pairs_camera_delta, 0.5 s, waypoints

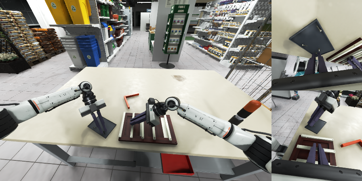R -19 187 543, -75 49 45, 6 -62 79, 9. L -185 225 517, 38 92 6, 81 -36 46, 11. Base. Head 4 38. Camera 520, 0 -79 -61

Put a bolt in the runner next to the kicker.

R: position x=+1 y=+2 z=+2 rotation rx=-0.2 ry=+0.2 rz=-0.3 grip=+1 | L: position x=+0 y=+4 z=+3 rotation rx=+0.1 ry=+0.0 rz=+0.0 grip=-11 | base forward=+0 left=+0 turn_left=+0.0
